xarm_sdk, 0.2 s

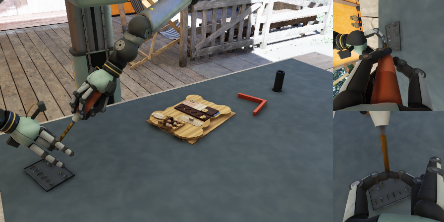R 522 -348 102, 0 70 -71, 100 0 0, 0, tips 0 -7 127, 23 93 137, 0 5 130, -23 86 141. L 518 -259 183, 2 -69 -73, -1 73 -69, 27, tips 0 17 144, 23 -2 146, 0 -27 146, -23 -3 146. Base. Camera 1332 -454 644, -74 45 -50, 52 85 0
right.set_servo_cartesian([522.1, -348.1, 101.8, -179.9, -44.8, 89.8])
right.set_gripper_position(0)
right.move_thumb(0.0, -7.3, 127.5)
right.move_index(23.0, 93.1, 137.2)
right.move_middle(0.0, 5.3, 129.8)
right.move_ring(-23.0, 85.5, 141.2)
left.set_servo_cartesian([518.0, -258.8, 183.3, -136.6, 0.5, -178.7])
left.set_gripper_position(182)
left.move_thumb(0.0, 17.3, 144.0)
left.move_index(23.0, -1.8, 146.0)
left.move_middle(0.0, -27.4, 146.1)
left.move_ring(-23.0, -2.5, 145.8)
base.move(0.0, 0.0, 0.0)

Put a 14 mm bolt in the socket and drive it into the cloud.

right.set_servo_cartesian([523.1, -344.7, 104.0, -180.1, -45.0, 90.0])
right.move_thumb(0.0, -4.8, 125.9)
right.move_index(23.0, 93.3, 137.0)
right.move_middle(0.0, 2.5, 129.0)
right.move_ring(-23.0, 85.7, 141.6)
left.set_servo_cartesian([516.8, -260.7, 181.5, -136.6, 0.5, -178.8])
left.set_gripper_position(81)
left.move_thumb(0.0, -2.2, 135.0)
left.move_index(23.0, -1.0, 145.8)
left.move_middle(0.0, -3.5, 137.3)
left.move_ring(-23.0, -2.0, 145.5)
base.move(0.0, 0.1, 0.0)
